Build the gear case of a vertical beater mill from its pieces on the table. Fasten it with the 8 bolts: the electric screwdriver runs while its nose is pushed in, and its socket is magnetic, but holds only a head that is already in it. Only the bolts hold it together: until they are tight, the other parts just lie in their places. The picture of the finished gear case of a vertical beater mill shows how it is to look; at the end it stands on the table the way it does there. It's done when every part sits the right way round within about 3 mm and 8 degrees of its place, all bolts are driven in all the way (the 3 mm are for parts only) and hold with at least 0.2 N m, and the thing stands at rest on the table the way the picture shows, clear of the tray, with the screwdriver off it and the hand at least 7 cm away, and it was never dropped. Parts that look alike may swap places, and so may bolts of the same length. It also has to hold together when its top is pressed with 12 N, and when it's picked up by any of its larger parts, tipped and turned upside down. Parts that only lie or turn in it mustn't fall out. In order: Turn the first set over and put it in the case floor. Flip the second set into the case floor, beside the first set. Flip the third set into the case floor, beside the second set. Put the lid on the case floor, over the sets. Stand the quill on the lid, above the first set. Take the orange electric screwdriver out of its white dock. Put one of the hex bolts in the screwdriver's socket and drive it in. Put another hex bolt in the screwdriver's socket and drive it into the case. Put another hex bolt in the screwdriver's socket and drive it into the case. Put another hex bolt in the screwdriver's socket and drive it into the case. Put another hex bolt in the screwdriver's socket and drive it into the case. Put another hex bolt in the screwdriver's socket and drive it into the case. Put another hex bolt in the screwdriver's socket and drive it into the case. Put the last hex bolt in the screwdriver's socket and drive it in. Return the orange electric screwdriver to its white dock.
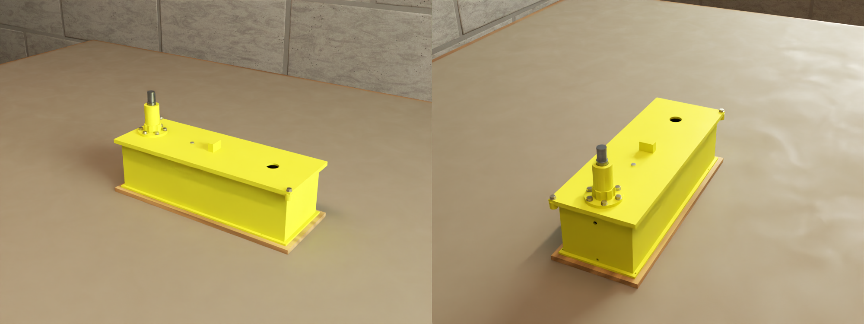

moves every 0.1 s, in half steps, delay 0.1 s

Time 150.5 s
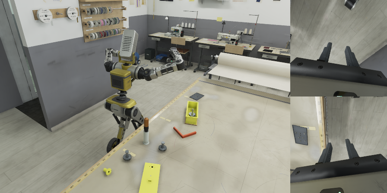C529 R568682717499600500405499532040e572640642 L466717761500600500402500520040e397649774

R504500487 L510500498500502500500 B438501470
R505500489500502500500 L508498497500504500500 B435502469
R504498490 L506498497 B432502468
R500498494500502500500 L504500498 B430502467
R501500496 B429502466
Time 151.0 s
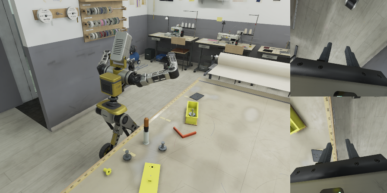C529 R555682671499600500410499544040e549641595 L461717728500600500406500533040e393649750

R501500496 L503500500 B429503466
B430503466
R499500501 L500500500 B432502467
R500500503 L497500500 B435502469
R500500506 B438501471
